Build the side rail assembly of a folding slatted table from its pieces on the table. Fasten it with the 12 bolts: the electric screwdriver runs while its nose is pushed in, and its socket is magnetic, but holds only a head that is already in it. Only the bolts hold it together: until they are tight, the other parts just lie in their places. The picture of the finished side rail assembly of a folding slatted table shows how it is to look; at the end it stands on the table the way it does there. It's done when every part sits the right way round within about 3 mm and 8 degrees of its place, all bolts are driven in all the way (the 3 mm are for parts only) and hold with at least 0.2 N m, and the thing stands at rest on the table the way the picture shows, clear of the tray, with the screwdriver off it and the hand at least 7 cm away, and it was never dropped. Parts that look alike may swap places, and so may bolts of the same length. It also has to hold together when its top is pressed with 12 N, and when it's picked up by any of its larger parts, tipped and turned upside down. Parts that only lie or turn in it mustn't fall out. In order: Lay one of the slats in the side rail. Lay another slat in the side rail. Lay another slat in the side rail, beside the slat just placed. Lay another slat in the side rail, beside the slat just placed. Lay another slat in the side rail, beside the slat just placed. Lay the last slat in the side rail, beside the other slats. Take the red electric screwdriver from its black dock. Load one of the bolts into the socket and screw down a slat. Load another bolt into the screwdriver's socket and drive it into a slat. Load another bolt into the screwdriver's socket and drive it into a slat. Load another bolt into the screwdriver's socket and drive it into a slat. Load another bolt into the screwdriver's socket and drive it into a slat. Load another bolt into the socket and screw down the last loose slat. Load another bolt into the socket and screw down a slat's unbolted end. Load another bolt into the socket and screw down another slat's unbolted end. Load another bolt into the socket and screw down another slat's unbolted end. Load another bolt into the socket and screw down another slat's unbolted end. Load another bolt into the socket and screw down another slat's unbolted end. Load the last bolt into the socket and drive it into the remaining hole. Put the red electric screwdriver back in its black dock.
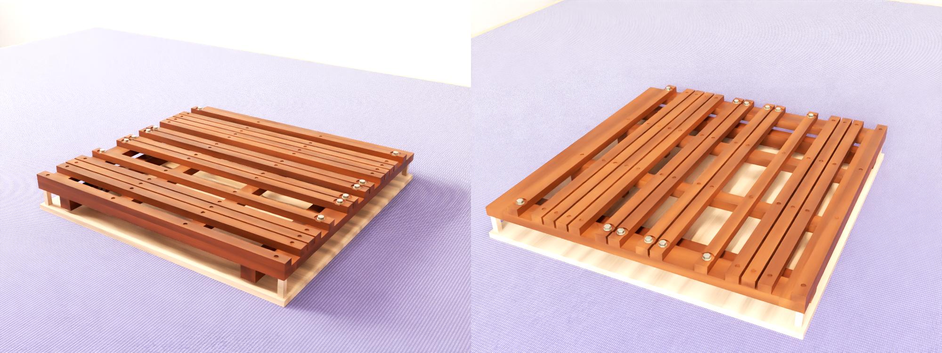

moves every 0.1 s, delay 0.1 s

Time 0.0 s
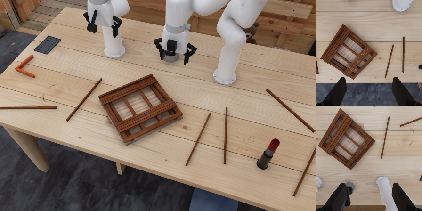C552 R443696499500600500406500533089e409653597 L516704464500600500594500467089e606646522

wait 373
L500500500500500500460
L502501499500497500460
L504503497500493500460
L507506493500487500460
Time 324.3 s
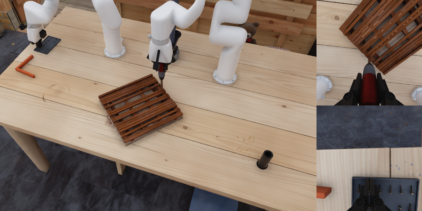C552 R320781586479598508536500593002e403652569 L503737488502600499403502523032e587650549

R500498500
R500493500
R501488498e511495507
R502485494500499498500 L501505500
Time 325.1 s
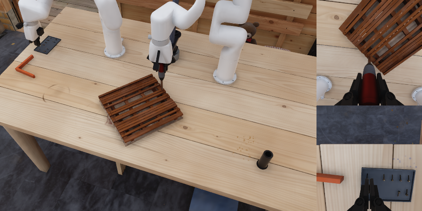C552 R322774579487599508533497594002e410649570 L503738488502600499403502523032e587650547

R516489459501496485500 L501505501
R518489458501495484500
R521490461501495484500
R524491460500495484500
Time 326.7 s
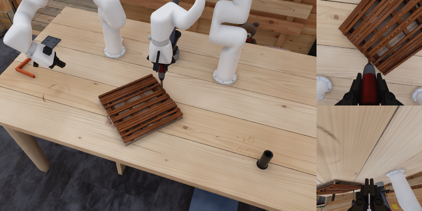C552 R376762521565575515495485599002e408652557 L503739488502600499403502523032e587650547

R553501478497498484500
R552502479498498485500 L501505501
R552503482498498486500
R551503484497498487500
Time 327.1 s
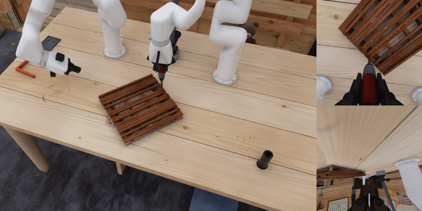C552 R398763512579559515489490599002e408653553 L503739488502600499403502522032e587649547

R553503485497499487500
R552504487497499487500
R550504488497499488500
R538504492497500491500
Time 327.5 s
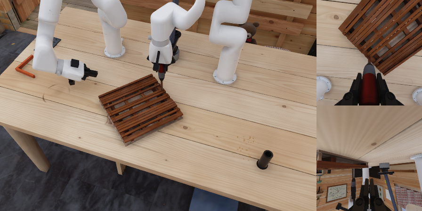C552 R421764506589543516484496599002e408655549 L503739488502600499403502522032e587650547

R525503495498501494500
R513502497 L501505500
R504500498
R500500499500500500500
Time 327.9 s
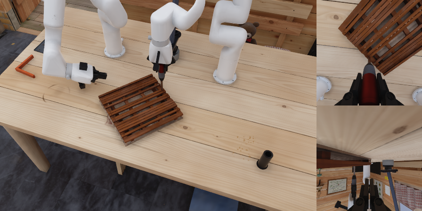C552 R430765504592537515484500599002e408656546 L503739488502600499403502523032e587650547

R500500500
L501505501
hold
L501504501
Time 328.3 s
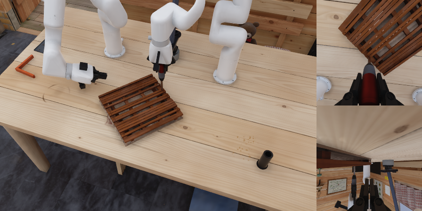C552 R430765504592537515484500599002e408656546 L503739488502600499403502522032e587649547

L501502501500498500500
L501500501500497500500
L501498500500497500500
L501497500500497500500
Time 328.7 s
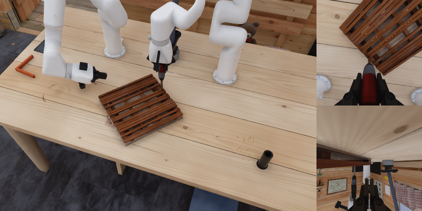C552 R430765504592537515484500599002e408656546 L503738488502600499402502520032e587650547

L501495500
L500493500500499500500
L500493500
L500496500
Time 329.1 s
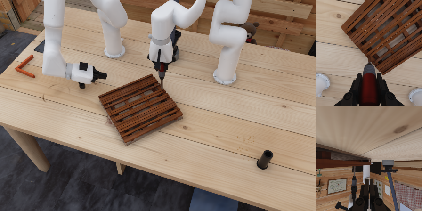C552 R430765504592537515484500599002e408656546 L504737488501600499402502517032e588650549

L499497500
hold
hold
hold
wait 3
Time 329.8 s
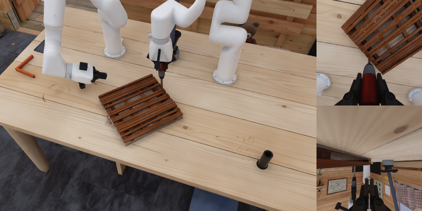C552 R430765504592537515484500599002e408656546 L503736488502600499402502517032e588650549

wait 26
L500497500
L499492501
L495487501500498500500
L486489503500496500500
L476492505500493500500
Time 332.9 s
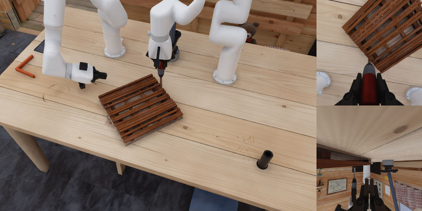C552 R430765504592537515484500599002e408656546 L502733488501600499401502515032e588650549

L464491508500490500500
L455489509500487500500
L453490511500486500500
L454487513500487501500
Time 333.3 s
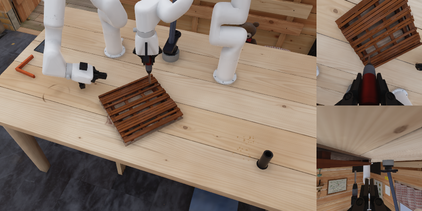C552 R430765504592537515484500599002e408656546 L486729492502600500400502499032e581647538

L458486511500489502500e491501412
L462488508500489502500
L465496507500489500500
L459493512500489501500
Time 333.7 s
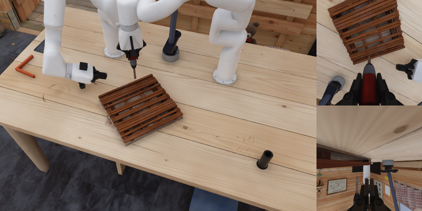C552 R430765504592537515484500599002e408656546 L469725496501600500402501481032e575648505

L454491513500487500500
L451490512500485500500
L451488512500486501500
L457490512499488501500
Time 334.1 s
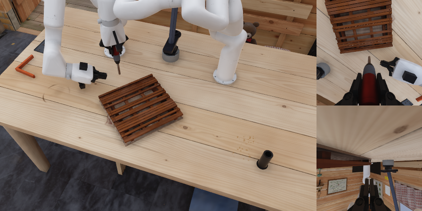C552 R430765504592537515484500599002e408656546 L449721500501600500408501461032e557658494

L464493510499490500500
L477495507500494500500
L486495504500497501500
L494496502
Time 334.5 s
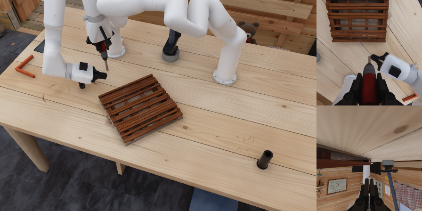C552 R430765504592537515484500599002e408656546 L435718503501600500414501449032e541669498

hold
L500499500
hold
hold
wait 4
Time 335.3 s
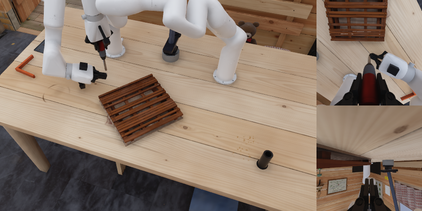C552 R430765504592537515484500599002e408656546 L434718504500600500414500449032e539670499

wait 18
L499501500
L499506500
L499510500500500499500
L499512500
L499509500
